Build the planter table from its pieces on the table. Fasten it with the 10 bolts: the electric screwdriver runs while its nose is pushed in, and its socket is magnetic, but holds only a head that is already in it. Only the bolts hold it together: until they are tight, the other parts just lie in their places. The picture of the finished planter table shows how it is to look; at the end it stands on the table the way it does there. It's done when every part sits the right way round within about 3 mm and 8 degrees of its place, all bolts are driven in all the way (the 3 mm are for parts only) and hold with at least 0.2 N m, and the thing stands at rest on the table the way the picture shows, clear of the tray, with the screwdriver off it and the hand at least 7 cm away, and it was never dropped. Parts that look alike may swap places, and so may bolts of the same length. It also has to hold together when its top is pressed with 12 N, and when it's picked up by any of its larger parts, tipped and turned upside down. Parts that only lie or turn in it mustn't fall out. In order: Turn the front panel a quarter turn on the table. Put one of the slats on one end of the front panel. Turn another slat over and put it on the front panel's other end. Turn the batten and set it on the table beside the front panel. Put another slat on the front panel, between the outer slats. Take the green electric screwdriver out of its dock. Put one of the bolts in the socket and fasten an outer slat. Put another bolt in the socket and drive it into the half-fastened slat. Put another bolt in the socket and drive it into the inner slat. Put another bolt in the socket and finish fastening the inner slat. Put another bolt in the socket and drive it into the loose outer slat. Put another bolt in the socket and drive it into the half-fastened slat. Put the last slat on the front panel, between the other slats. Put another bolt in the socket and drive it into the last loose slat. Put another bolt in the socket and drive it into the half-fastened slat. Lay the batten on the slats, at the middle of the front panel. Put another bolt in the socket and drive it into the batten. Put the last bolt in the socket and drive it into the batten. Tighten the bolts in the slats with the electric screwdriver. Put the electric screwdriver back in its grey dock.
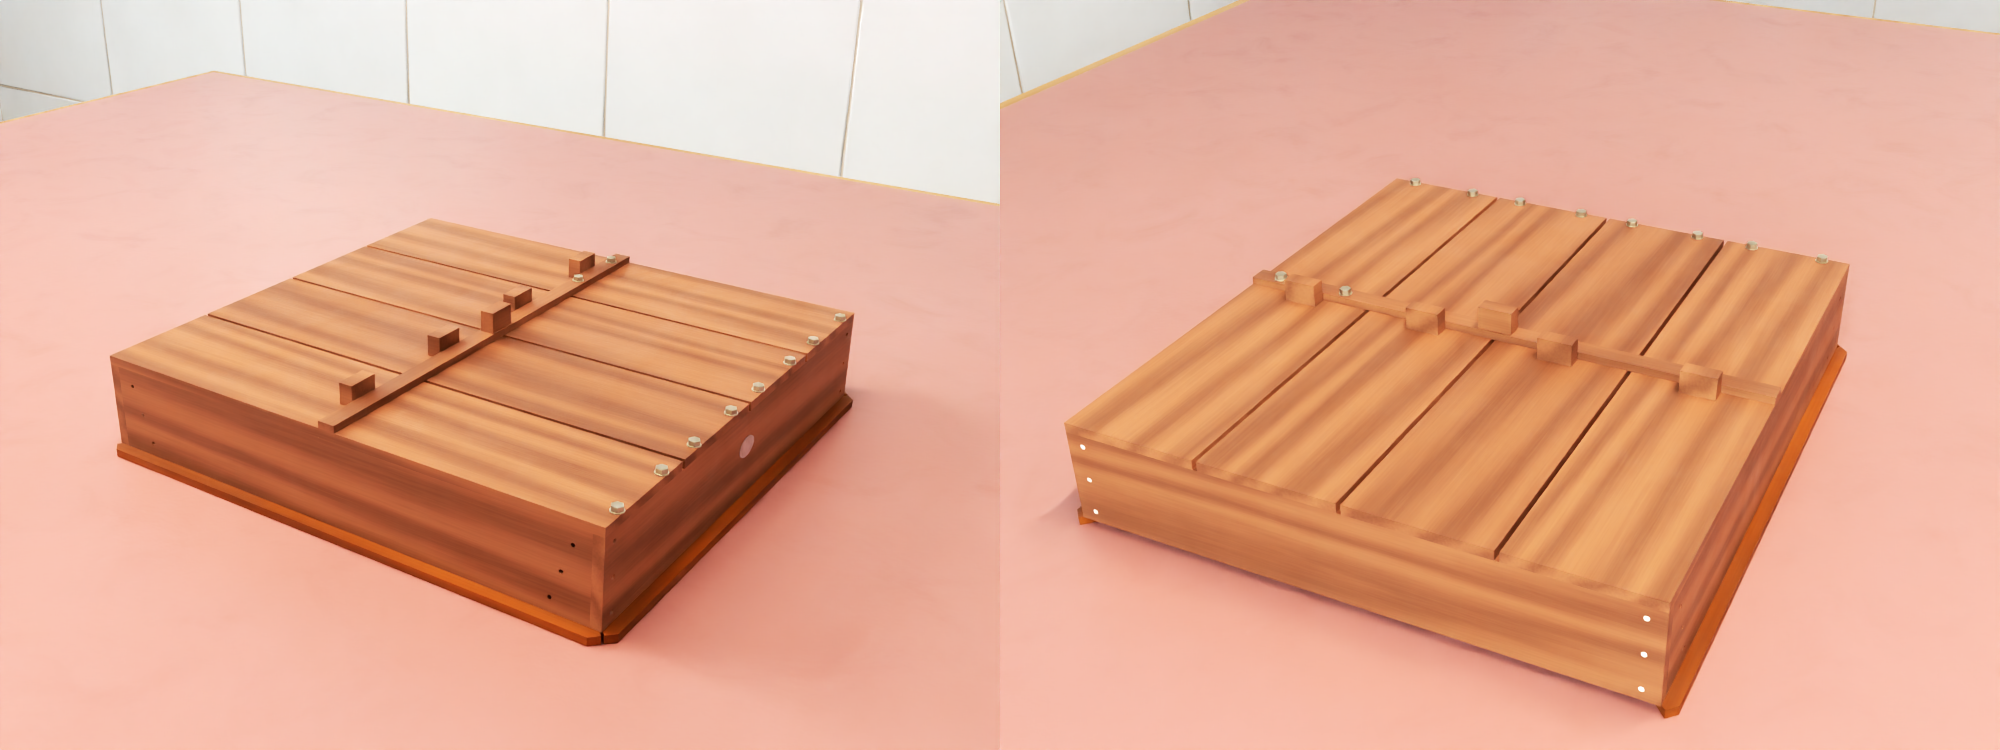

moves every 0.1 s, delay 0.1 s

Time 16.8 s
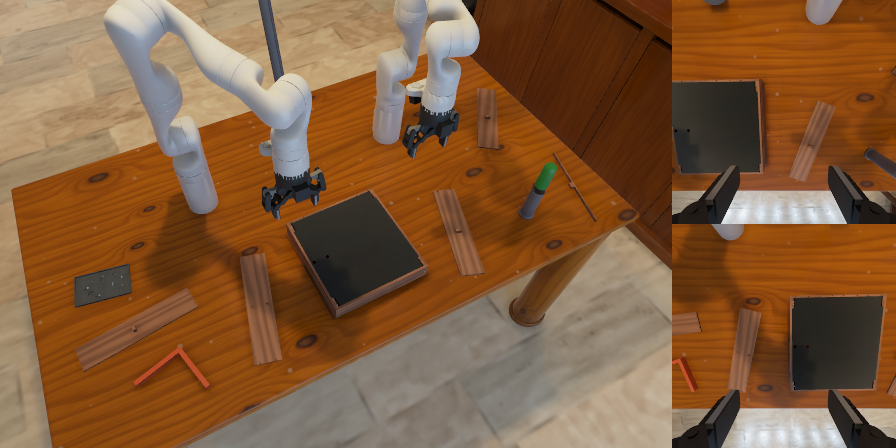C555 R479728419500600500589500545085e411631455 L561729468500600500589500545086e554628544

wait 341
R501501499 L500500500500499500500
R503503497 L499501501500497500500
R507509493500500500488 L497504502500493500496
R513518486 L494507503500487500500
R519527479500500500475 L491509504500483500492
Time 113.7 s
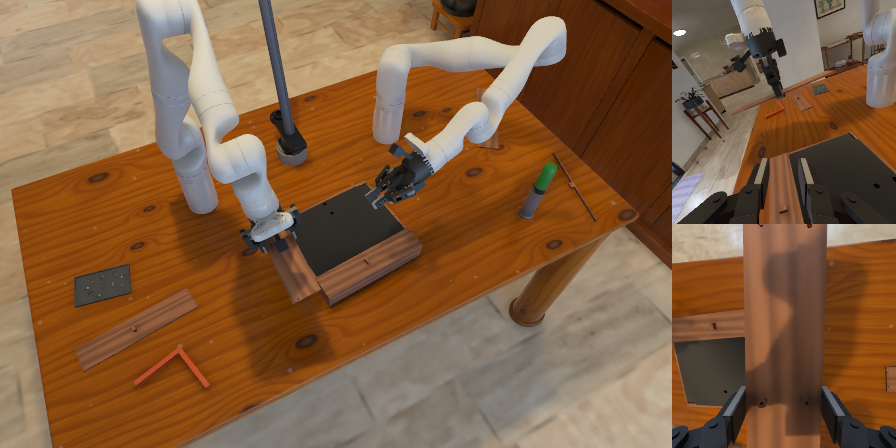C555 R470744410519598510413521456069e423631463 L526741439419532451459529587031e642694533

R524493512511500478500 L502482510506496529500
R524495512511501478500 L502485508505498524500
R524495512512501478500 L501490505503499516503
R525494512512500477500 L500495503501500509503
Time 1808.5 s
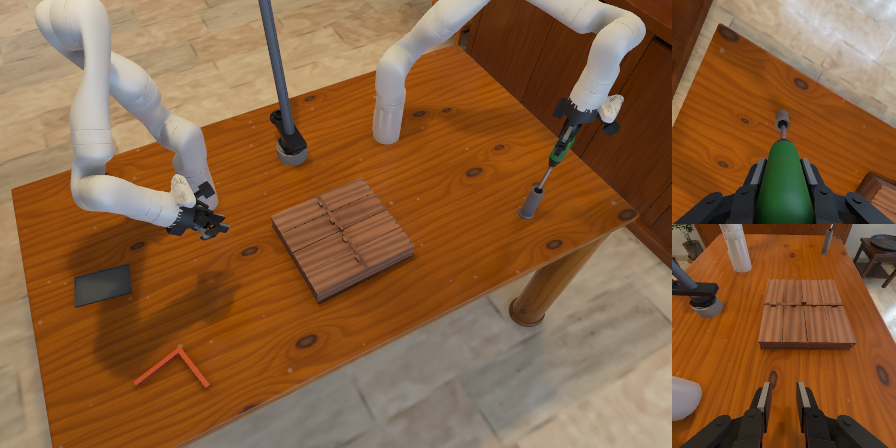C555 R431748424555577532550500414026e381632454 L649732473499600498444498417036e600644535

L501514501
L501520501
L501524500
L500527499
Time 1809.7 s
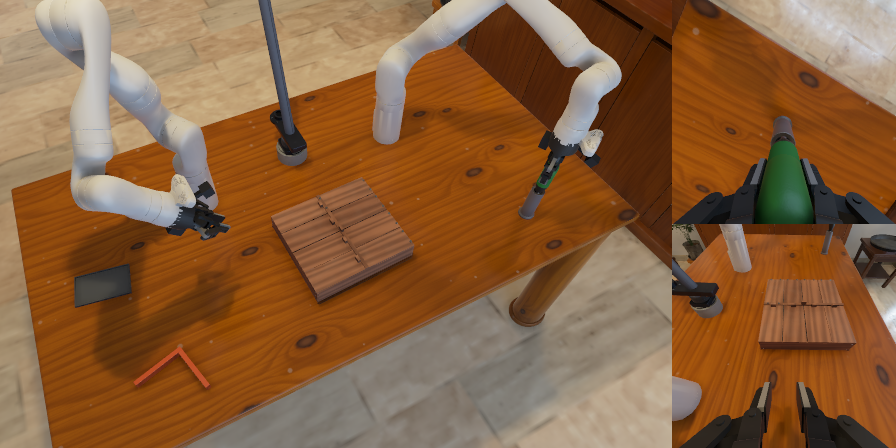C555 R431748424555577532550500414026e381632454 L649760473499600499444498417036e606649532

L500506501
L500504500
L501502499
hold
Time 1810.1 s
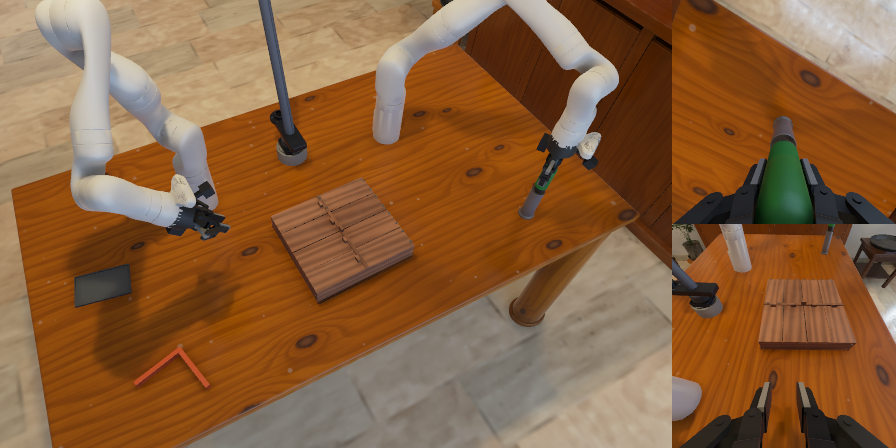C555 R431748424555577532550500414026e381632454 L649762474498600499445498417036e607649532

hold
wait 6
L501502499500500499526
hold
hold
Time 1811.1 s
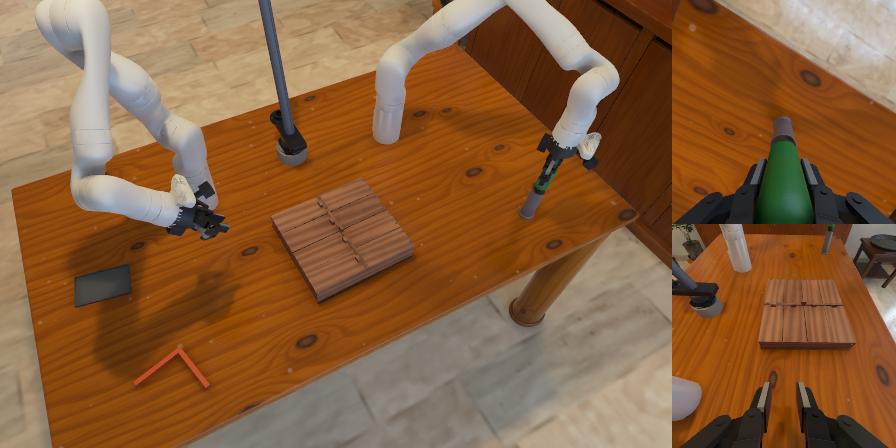C555 R431748424555577532550500414026e381632454 L649762473499600499445499417044e607649531

hold
hold
hold
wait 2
L499498500
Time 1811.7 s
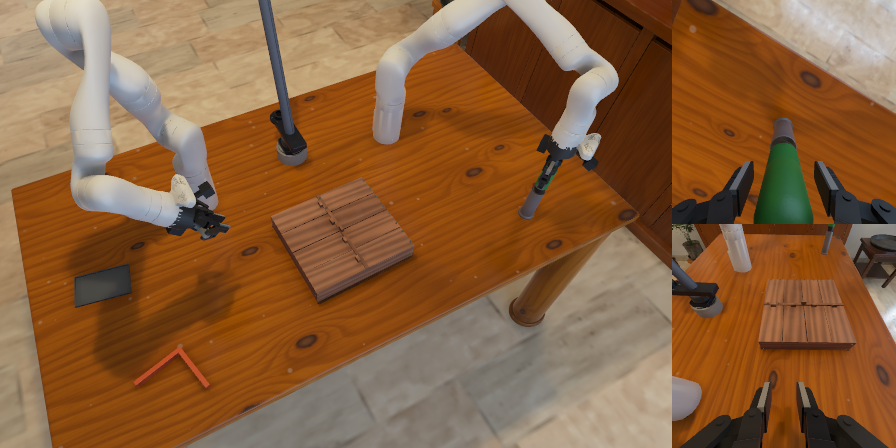C555 R431748424555577532550500414026e381632454 L649762473499600499445499417063e607649531

L499491501
L500481500
L501473500
L500469500
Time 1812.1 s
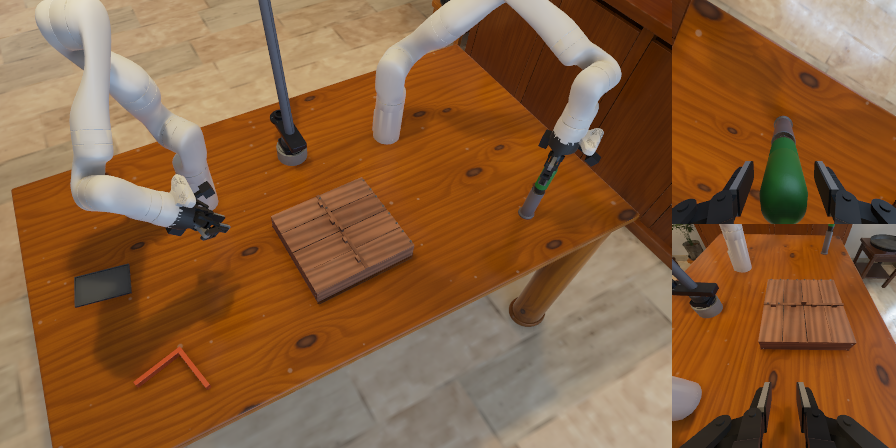C555 R431748424555577532550500414026e381632454 L649757473499600499444499417063e605648532

L501467500
L501466500
L501468500
L500473500
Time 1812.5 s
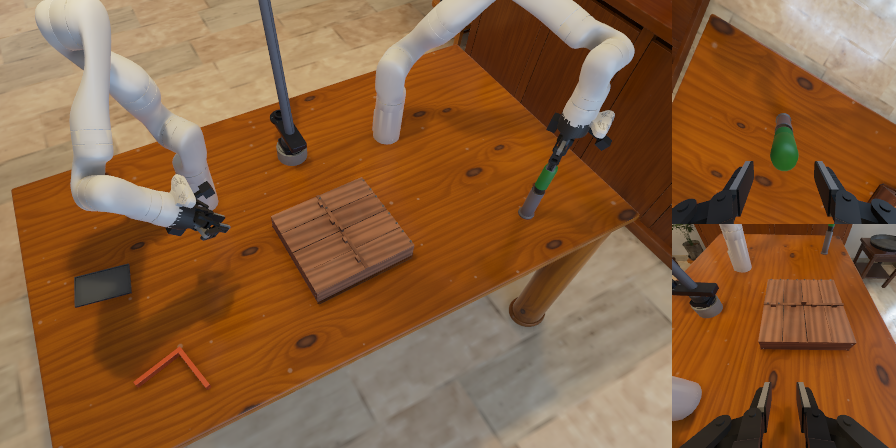C555 R431748424555577532550500414026e381632454 L649742474500600499444499417063e602645534

L499481500e500499503
L499489499
L500496500
hold
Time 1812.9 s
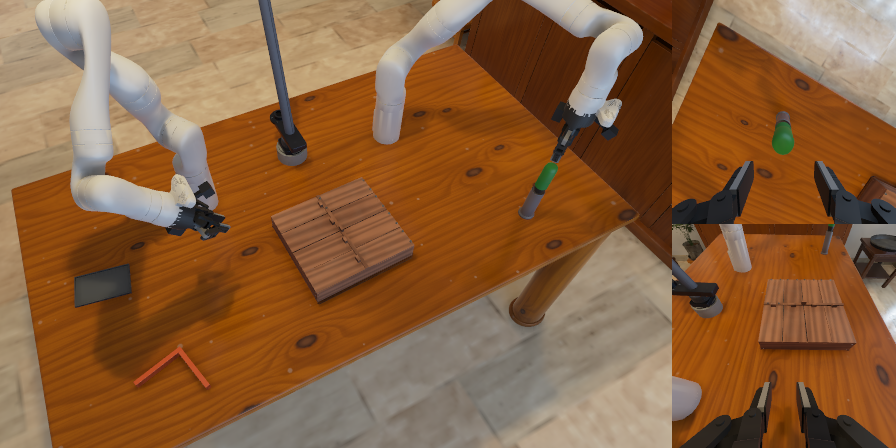C555 R431748424555577532550500414026e381632454 L649735473499600499445499417063e600644535

hold
hold
hold
hold
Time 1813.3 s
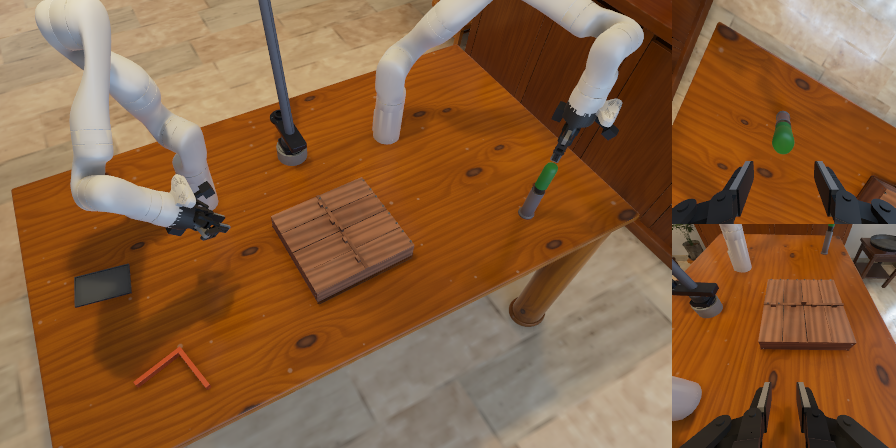C555 R431748424555577532550500414026e381632454 L649735473499600499444499417063e601644535

hold
hold
hold
hold
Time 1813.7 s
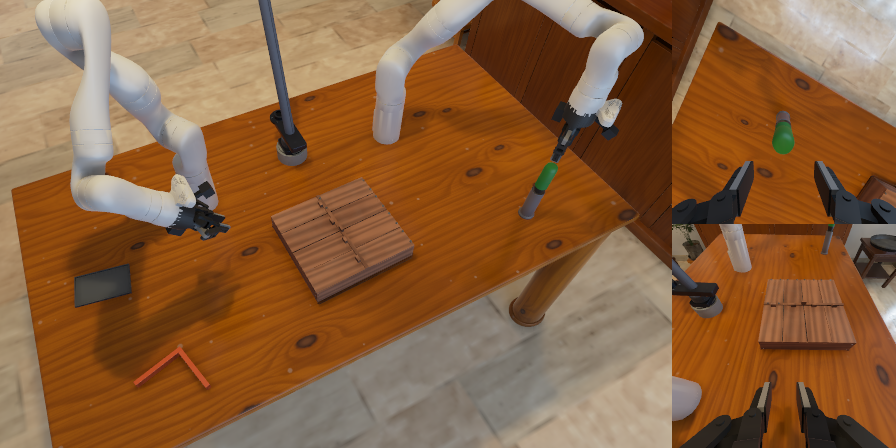C555 R431748424555577532550500414026e381632454 L649735473499600499444499417063e601644535

done
